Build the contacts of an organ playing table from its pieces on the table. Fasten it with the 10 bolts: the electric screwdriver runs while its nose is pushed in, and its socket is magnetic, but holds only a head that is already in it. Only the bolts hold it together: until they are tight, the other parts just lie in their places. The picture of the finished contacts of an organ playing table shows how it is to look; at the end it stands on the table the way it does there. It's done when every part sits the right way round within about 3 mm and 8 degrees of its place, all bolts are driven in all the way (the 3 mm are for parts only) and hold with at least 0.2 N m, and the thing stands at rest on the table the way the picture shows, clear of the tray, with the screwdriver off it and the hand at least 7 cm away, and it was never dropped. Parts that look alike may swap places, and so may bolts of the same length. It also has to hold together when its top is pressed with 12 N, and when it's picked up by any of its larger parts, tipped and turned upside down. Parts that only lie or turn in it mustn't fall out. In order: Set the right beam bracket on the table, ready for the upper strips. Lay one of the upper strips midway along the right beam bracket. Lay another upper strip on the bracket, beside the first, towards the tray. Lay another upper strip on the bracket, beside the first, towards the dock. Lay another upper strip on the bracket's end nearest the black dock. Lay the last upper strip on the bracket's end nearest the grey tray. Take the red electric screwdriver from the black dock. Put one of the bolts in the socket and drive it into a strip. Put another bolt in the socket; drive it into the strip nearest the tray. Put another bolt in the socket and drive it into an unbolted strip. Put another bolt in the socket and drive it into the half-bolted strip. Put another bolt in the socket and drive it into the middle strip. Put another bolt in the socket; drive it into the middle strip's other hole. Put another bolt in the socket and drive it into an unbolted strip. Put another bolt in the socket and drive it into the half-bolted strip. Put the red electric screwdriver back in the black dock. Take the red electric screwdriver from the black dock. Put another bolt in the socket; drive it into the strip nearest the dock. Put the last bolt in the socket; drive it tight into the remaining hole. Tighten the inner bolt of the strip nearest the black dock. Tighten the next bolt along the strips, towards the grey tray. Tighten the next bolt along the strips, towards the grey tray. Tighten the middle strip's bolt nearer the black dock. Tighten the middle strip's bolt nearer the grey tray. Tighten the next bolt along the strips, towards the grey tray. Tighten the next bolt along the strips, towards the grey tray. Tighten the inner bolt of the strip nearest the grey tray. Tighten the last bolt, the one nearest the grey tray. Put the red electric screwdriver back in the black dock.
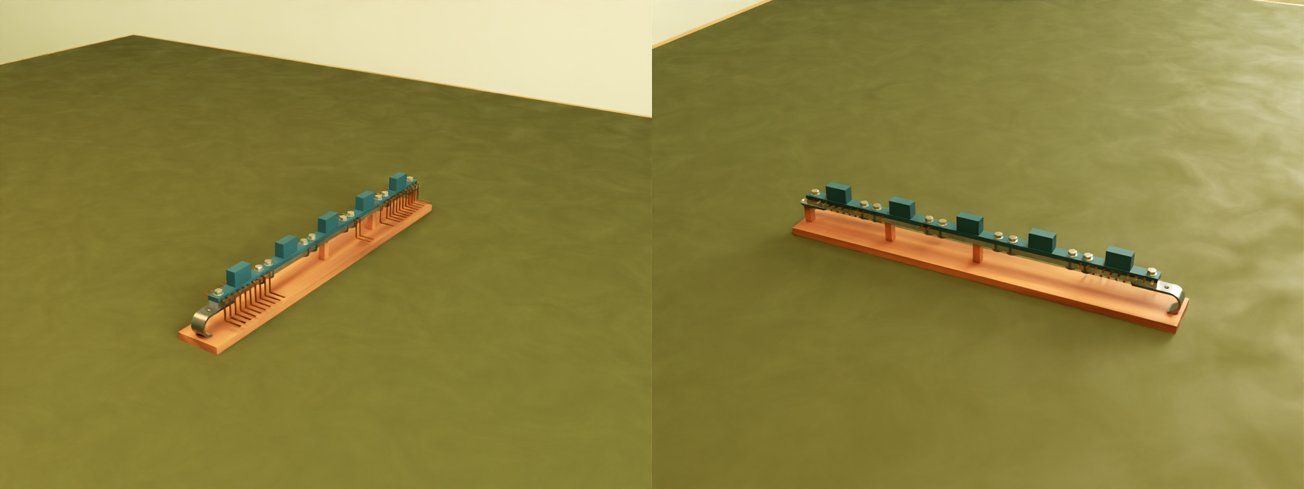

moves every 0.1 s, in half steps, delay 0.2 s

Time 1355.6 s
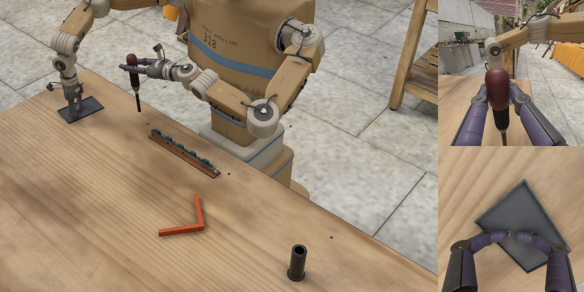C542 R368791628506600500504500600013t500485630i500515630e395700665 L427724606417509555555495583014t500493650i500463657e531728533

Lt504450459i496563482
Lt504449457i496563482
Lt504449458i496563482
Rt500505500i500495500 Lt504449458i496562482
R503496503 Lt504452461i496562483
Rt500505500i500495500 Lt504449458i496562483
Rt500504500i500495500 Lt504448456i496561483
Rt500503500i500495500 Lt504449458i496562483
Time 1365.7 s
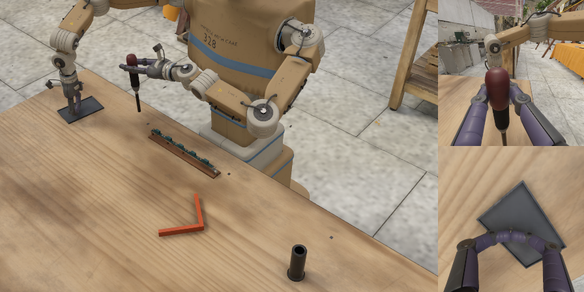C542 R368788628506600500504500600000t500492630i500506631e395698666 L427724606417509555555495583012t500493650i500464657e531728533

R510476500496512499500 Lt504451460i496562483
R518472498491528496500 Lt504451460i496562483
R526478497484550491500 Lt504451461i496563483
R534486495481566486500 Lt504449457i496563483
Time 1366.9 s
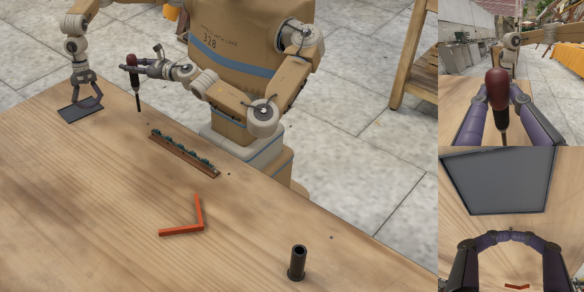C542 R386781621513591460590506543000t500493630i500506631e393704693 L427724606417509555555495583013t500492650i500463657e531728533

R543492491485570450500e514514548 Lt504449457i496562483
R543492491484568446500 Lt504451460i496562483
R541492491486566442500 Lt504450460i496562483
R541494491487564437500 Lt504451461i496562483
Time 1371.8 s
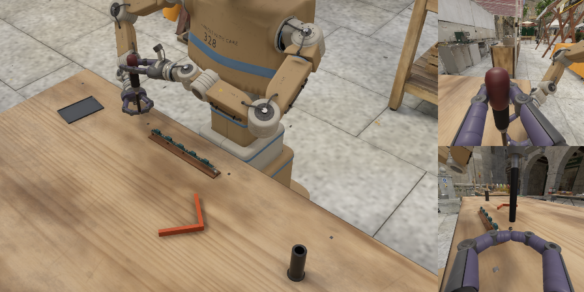C542 R425777602531510405405500469000t500493630i500506631e407735712 L428724606417509555555495583013t500492650i500463657e531728533

Lt504451460i496562483
Lt504451460i496562483
Lt504451460i496562483
Lt504452462i496562483
Lt504449457i496562483
Lt504452461i496562483
Lt504451460i496562483
Lt504452461i496563483
Lt504449457i496563483
Lt504451460i496563483
Lt504452461i496563483
Lt504450458i496563483
Lt504449457i496563482
Lt504452461i496563482
Lt504450459i496563482
Lt504451460i496562482
Lt504449457i496562483
Lt504450458i496562483
Lt504449457i496561483
Lt504452461i496562483
Lt504450459i496563483
Lt504451459i496563483
Lt504449457i496563483
Lt504448456i496563483
Lt504451460i496563483
Lt504451461i496563482
Lt504452461i496563482
Lt504451460i496563482
Lt504451461i496562482
Lt504449457i496562483
Lt504449458i496562483
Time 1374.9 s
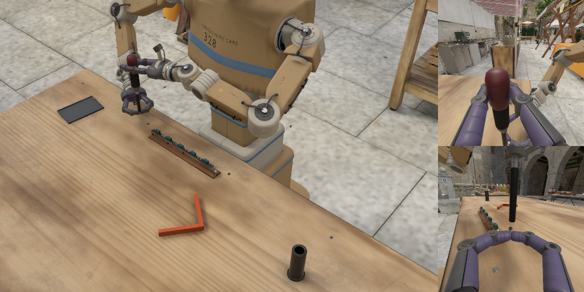C542 R425777602531510405405500469000t500493630i500506631e407735712 L428724606417509555555495583012t500493650i500464657e531728533

Lt504449457i496561483
Lt504449458i496562483
Lt504449458i496562483
Lt504449458i496562483
Lt504451460i496562483
Lt504451461i496562483
Lt504450459i496562483
Lt504452461i496562483
Lt504451460i496562483
Lt504448456i496562483
Lt504450459i496563483
Lt504451461i496563483
Lt504451460i496563483
Lt504451461i496563483
Lt504451461i496563483
Lt504452462i496563482
Lt504449458i496563482
Lt504449457i496563482
Lt504449457i496562482
Lt504449457i496562483
Lt504451460i496562483
Lt504452461i496561483
Lt504449458i496562483
Lt504451460i496563483
Lt504448456i496563483
Lt504449458i496563483
Lt504448456i496563483
Lt504449458i496563483
Lt504449457i496563482
Lt504449457i496563482
Lt504449457i496563482
Lt504450459i496562482
Lt504452461i496562483
Lt504450458i496562483
Lt504450459i496561483
Lt504449456i496562483
R503498497500502500500 Lt504450459i496562483
R505496493500504500500 Lt504452461i496562483
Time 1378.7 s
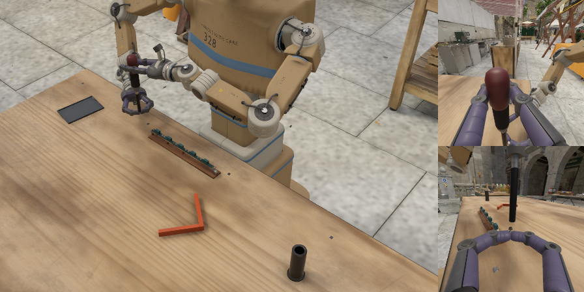C542 R425777602531510405405500469000t500493630i500506631e407735712 L428724606417509555555495583013t500492650i500463657e531728533

R506494489500504502500 Lt504450459i496562483
R505494487500506502500 Lt504449457i496562483
R503494487500506500500 Lt504452461i496562483
R504494491500504500500 Lt504451460i496563483
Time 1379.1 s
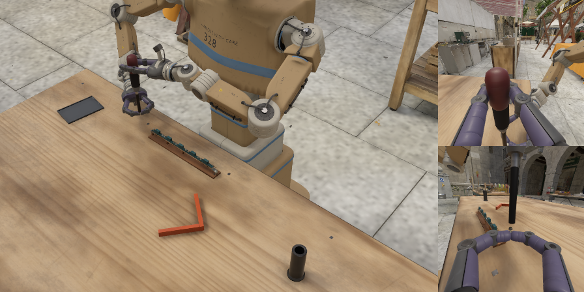C542 R425777601528511405404500472000t500493630i500506631e407736712 L428724606417509555555495583013t500493650i500463657e531728533

R503492495 Lt504448456i496563483
R503494497500502500500 Lt504450459i496563483
R502496500 Lt504451461i496563483
Lt504451460i496563483
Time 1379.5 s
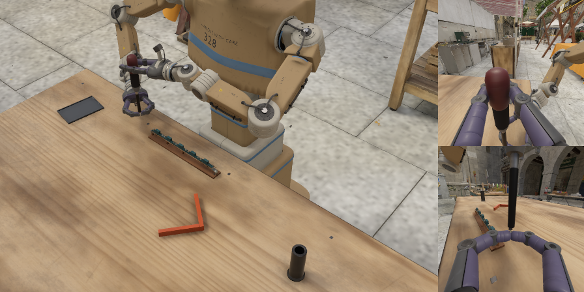C542 R425776599526511404403500474000t500493630i500506631e407737711 L428724606417509555555495583014t500493650i500463657e531728533

Lt504451461i496563482
Lt504451461i496563482
Lt504452462i496563482
Lt504449458i496562482
Lt504448457i496562483
Lt504449457i496562483
Lt504448457i496561483
Lt504449458i496562483
Lt504449456i496562483
Lt504449458i496563483
R502496502 Lt504449458i496563483
R500492502 Lt504452461i496563483
R500490502 Lt504451460i496563483
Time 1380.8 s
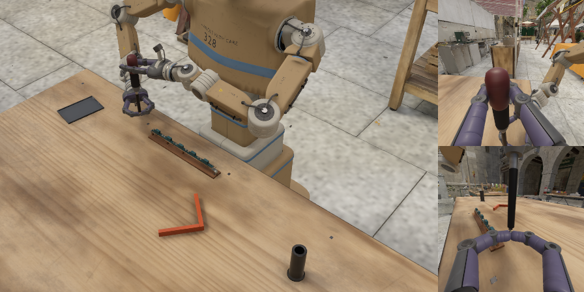C542 R425776599525511404403500475000t500493630i500506631e408737711 L428724606417509555555495583013t500492650i500463657e531728533

Lt504451461i496563483
Lt504449457i496563482
R504496499 Lt504451460i496563482
L504494499t504451460i496563482
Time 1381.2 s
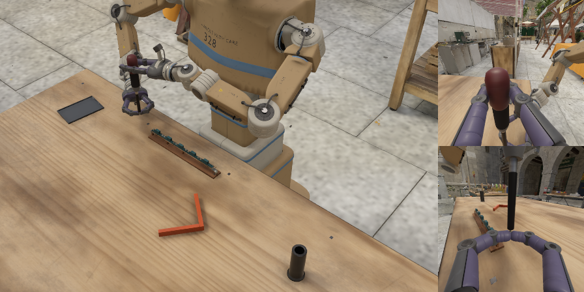C542 R425776599525511404403500475000t500493630i500506631e407736711 L428724606417509555555495583013t500492650i500463657e531728533

L504490499t504451460i496562482
L504486499t504449457i496562483
L504482501t504449458i496562483
L504484501t504451460i496561483
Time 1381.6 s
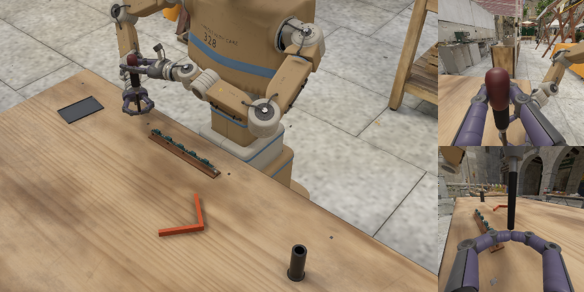C542 R425775599525510404403500475000t500493630i500506631e407736711 L428723606417509555555495583012t500492650i500464657e531727533

R502498502 Lt504449457i496562483
Lt504449458i496562483
Lt504449457i496562483
Lt504451460i496562483
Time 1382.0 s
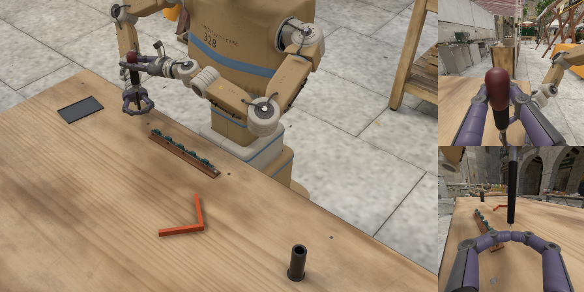C542 R425775599525510404403500475000t500494630i500505630e407736711 L428721606417509555555495583013t500492650i500463657e531726532

Lt504451461i496562483
Lt504451461i496562483
Lt504449457i496562483
Lt504449458i496562483
Lt504448456i496562483
Lt504450459i496562483
Lt504449457i496563483
Lt504449458i496563483
Lt504449457i496563483
Lt504451460i496563483
Lt504451460i496563483
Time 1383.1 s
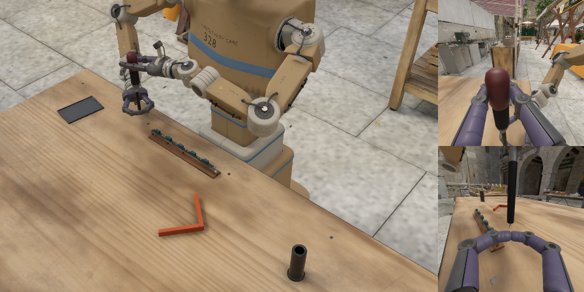C542 R425776599525511404403500475000t500494630i500505630e407736711 L428721606417509555555495583014t500493650i500463657e531726532

Lt504452461i496563482
Lt504450459i496563482
Lt504451460i496563482
Lt504448456i496562482
Lt504449458i496562483
Lt504448456i496562483
Lt504449458i496561483
Lt504449457i496562483
Lt504449457i496563483
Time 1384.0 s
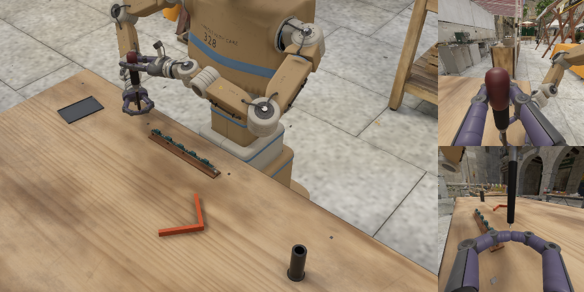C542 R425776599525511404403500475000t500494630i500505630e407736711 L428721606417509555555495583013t500492650i500463657e531726532

Lt504449457i496563483
Lt504451460i496563483
Lt504449458i496563483
Lt504450459i496563483
Lt504451460i496563482
Lt504451460i496563482
Lt504451461i496563482
Lt504451461i496562482
Lt504449458i496562483
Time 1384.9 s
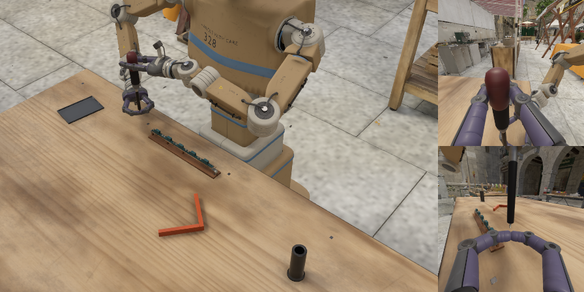C542 R425776599525511404403500475000t500494630i500505630e407736711 L428721606417509555555495583012t500492650i500464657e531726532

Lt504449458i496562483
Lt504449457i496561483
Lt504449459i496562483
Lt504449457i496562483
Lt504451460i496562483
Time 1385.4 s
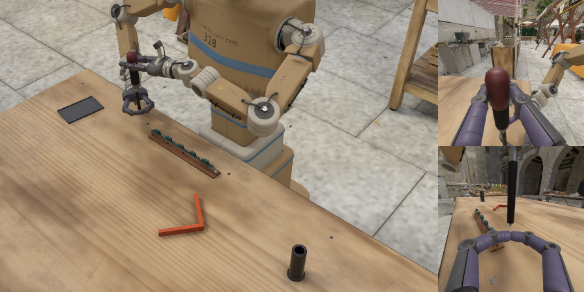C542 R425776599525511404403500475000t500494630i500505630e407736711 L428721606417509555555495583013t500493650i500463657e531726532

Lt504451460i496562483
Lt504451461i496562483
Lt504449457i496562483
Lt504451460i496562483
Lt504451460i496563483
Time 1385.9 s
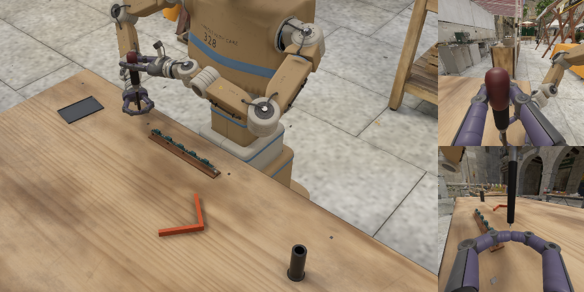C542 R425776599525511404403500475000t500494630i500505630e407736711 L428721606417509555555495583013t500492650i500463657e531726532

Lt504451460i496563483
Lt504449457i496563483
Lt504450458i496563483
Lt504451461i496563483
Lt504449457i496563482
Lt504451460i496563482
R504498499 L507494496t504451460i496563482
R505498497500500502500 L518494488t504451460i496562482
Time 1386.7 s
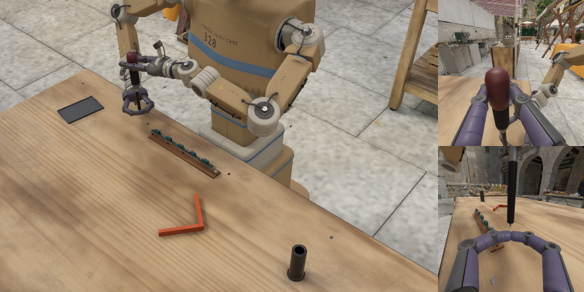C542 R425776599525511404403500475000t500494630i500505630e407736711 L428721606417509555555495583014t500493651i500463657e531726532

R516498488505496503500e491498486 L535494472500502500500t504449457i496562483
R533496474509492506500 L554496456500504500500t504451460i496562483
R552496456514490509500 L571498440498506500500t504452461i496561483
R567496441519486512500 L580502434498508500500t504449457i496562483
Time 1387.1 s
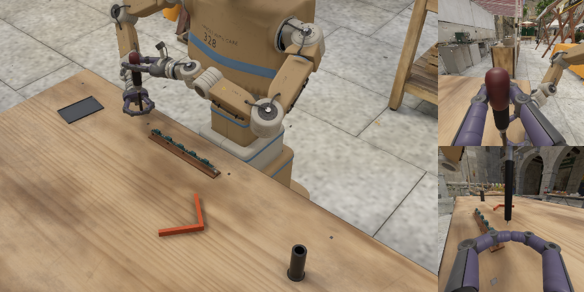C542 R426776598526512404404500474000t500494630i500505630e407736710 L431721603417509556555495583012t500492650i500464657e534726530

R574496435521482514500 L583504431498510498500t504451460i496562483e598484463
R574496435521480514500 L580506434500512498500t504449457i496562483
R576496435521478512500e484500405 L580506434500512500500t504449458i496562483
R574496435519478510500 L580508434500512500500t504451460i496563483
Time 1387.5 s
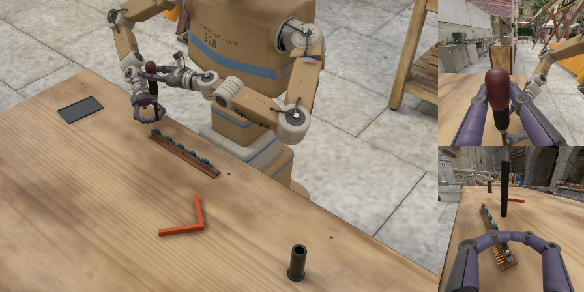C542 R439775587534525409407496464000t500494630i500505630e404738700 L446722590420510559559496581013t500492650i500463657e553725522

R574494435519478510500 L580506434498510500500t504451461i496563483
R576494433519478510500 L582508432498510500500t504451461i496563483
R574494433518476508500e510476375 L580508432500512500500t504451461i496563483e578474504
R577494430518474508500 L580508432500512500500t504451460i496563483
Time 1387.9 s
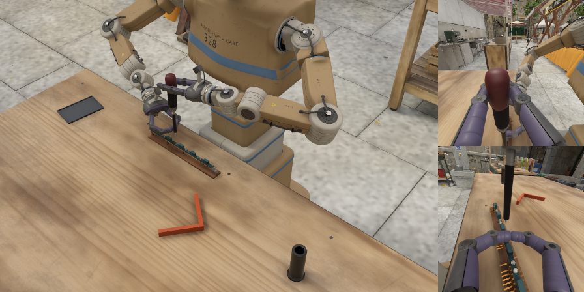C542 R455775572545540420414495449000t500494630i500505630e403739679 L463724576424510565565496576013t500493650i500463657e573722520

R576496435516474507500 L578508432500510500500t504451461i496563482
R571498440513476505500 L573508438500510500500t504451461i496563482
R561502448511480504500 L563512448500508500500t505448456i496563482
R547508461507486503500 L543514464t504449458i496562482
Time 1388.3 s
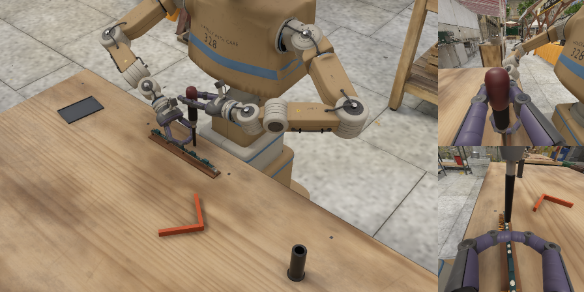C542 R471775557555551434425497434000t500494630i500505630e407734654 L480726562429510570570496572013t500492650i500463657e589717521

R530510475504492501500 L526514480500504500500t505448456i496562483
R514510489 L514510491t504449458i496562483
R505506497 L505504497t505449457i496561483
R500502502 L502500502t505449458i496562483
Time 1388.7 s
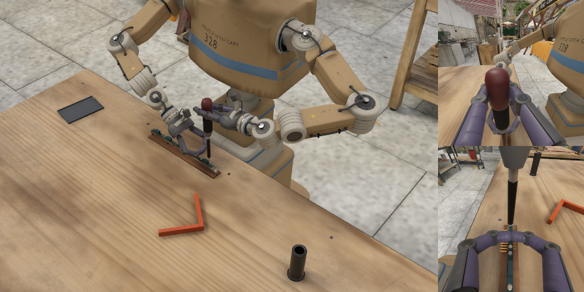C542 R482777548561556444433500426000t500494630i500505630e416732640 L490730553432509572572496569012t500493650i500464657e596715523

Lt504449457i496563483
Lt504451460i496563483
Lt504451460i496563483
Lt504451461i496563483
